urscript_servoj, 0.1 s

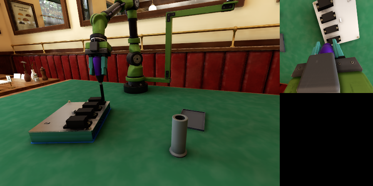R joints 41 -2 37 122 1 48 -41, 373 10 191, 33 11 -94, 28 -96 -1, 41. Camera 831 410 283, -86 -40 -31, -40 91 -4
servoj([0.7074, -0.0372, 0.6482, 2.1268, 0.0123, 0.8377, -0.7077])
rq_move(144)

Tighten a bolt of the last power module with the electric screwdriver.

servoj([0.7044, -0.0294, 0.6522, 2.1359, 0.0027, 0.8241, -0.6910])
rq_move(252)
